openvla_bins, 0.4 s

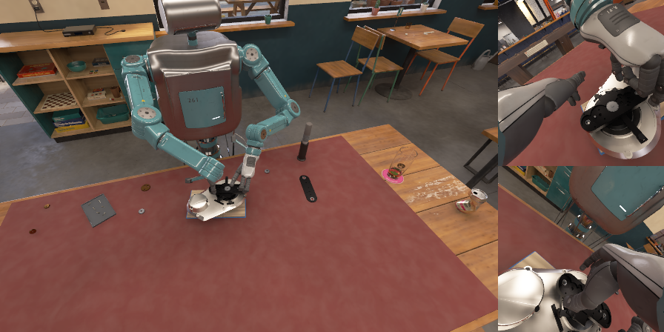R -146 76 980, -1 71 71, -5 -71 70, 42, tips 15 7 124, 15 86 125, 6 44 74. L -32 74 980, -27 68 68, -4 -71 70, 0, tips 65 -95 80, 23 -80 105, 5 -83 111. Base. Camera 850, 1 -70 -71

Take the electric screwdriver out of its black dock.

128 128 128 128 128 128 114 128 128 128 128 128 128 128 128 128 135 88 97 129 98 158 0 128 128 128 128 128 128 128 128 128 128 128 128
